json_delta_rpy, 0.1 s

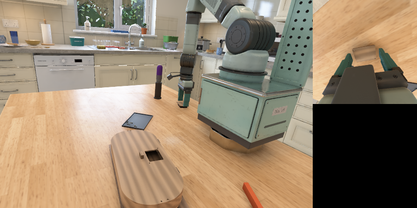R -23 -370 30, 0 0 -100, 30 95 0, 82. Camera 606 414 370, -47 -81 -35, -87 48 7

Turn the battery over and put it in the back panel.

{"arm": {"position": {"x": -0.2, "y": 0.0, "z": -0.4}}}
